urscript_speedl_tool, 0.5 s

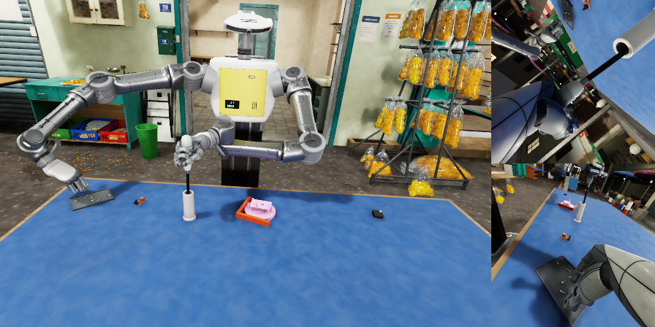R -622 581 917, 9 95 29, 92 3 -40, 0, tips 18 39 122, 19 63 124, 7 46 80, -11 44 71. L -175 371 766, -3 6 -100, 99 -13 -4, 0, tips 18 -49 132, 18 -66 134, 7 -41 79, -10 -37 74. Base. Camera 628, 2 43 90, 100 -5 0

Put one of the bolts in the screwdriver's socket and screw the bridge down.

speedl(in_tool([0.000, 0.000, 0.000, 0.00, 0.00, 0.00]), a=5) # right
rq_move(255) # right
set_thumb([0.000, 0.000, 0.000]) # right
set_index([0.000, 0.000, 0.000]) # right
set_middle([0.000, 0.000, 0.000]) # right
set_ring([0.000, 0.000, 0.000]) # right
speedl(in_tool([-0.171, -0.007, 0.089, 0.10, -0.01, 0.00]), a=5) # left
rq_move(255) # left
set_thumb([0.000, 0.000, 0.000]) # left
set_index([0.001, 0.002, -0.001]) # left
set_middle([0.000, 0.000, 0.000]) # left
set_ring([0.001, 0.000, -0.002]) # left
set_base([0.000, 0.000, 0.000])
